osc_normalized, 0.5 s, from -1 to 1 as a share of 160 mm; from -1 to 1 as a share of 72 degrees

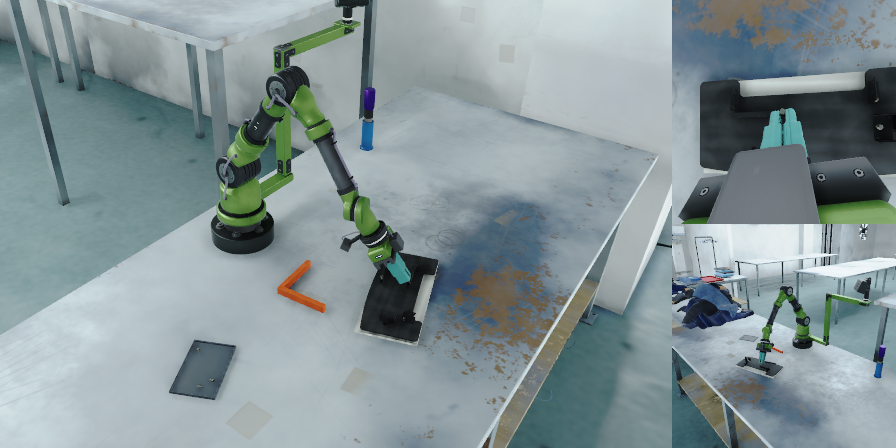R 465 63 50, 48 27 -83, 44 -90 -4, 6. Camera 996 -1009 1005, -47 68 -56, 81 58 3

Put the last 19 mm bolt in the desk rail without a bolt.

[-0.015, -0.010, 0.000, 0.000, 0.000, 0.000, 1.00]
